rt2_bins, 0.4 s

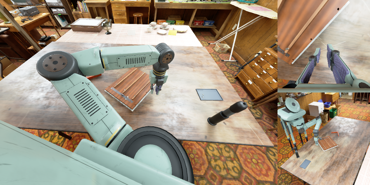R 594 43 827, -2 1 -100, 42 -91 -1, 20. Base. Head 19 53. Camera 226 24 1287, 56 19 -80, 32 -95 0

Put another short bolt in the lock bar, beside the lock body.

0 154 65 126 128 127 135 213 128 128 128 128 128
